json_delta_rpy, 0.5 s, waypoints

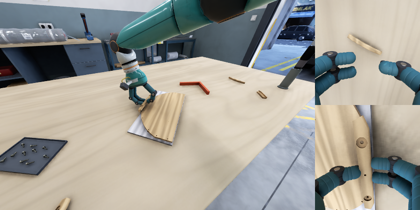R 537 -192 25, -23 -21 -95, 74 60 -31, 12, tips 0 -17 129, 12 12 130, -12 13 131. L 493 414 127, 1 0 -100, -100 -5 -1, 30, tips 0 24 129, 12 -23 130, -12 -23 131. Base. Head -30 36. Camera 184 -44 291, 70 -41 -59, -50 -86 0

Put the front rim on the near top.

{"right": {"position": {"x": 0.1, "y": -1.0, "z": -15.0}, "rotation": {"roll": -0.6, "pitch": -0.3, "yaw": -0.4}, "grip": 0.00, "thumb": {"thumb_x": 0.0, "thumb_y": 4.7, "thumb_z": -2.1}, "index": {"index_x": 0.0, "index_y": -4.5, "index_z": -2.0}, "middle": {"middle_x": 0.0, "middle_y": -4.7, "middle_z": -2.1}}, "left": {"position": {"x": 0.0, "y": -0.1, "z": 0.1}, "thumb": {"thumb_x": 0.0, "thumb_y": 0.0, "thumb_z": 0.3}, "index": {"index_x": 0.0, "index_y": -0.5, "index_z": 0.1}, "middle": {"middle_x": 0.0, "middle_y": 0.2, "middle_z": -0.1}}}
